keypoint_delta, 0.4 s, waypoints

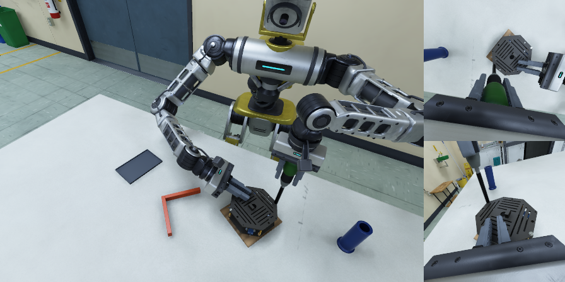R 127 583 390, 86 38 -35, -37 -1 -93, 13. L 218 466 368, -2 100 -3, -88 0 48, 36. Base. Camera 658, 3 68 73, 100 -4 0

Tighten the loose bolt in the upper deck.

R500502500500502500500502500 L500504500509500495491500505 B500500500
